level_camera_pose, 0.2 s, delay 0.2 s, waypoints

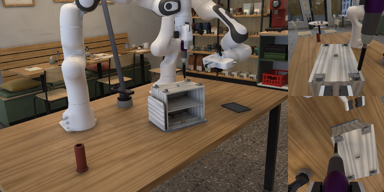R 204 194 1487, 1 100 0, 14 0 -99, 36. L 326 305 1467, -90 16 -40, -41 -1 91, 9. Camera 1343, -2 30 96, 100 6 0
R551549622501600500514500401036 L582576617410516460459499591009

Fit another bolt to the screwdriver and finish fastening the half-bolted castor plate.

R551550622502600500513500401027 L582576617410516460459499591010
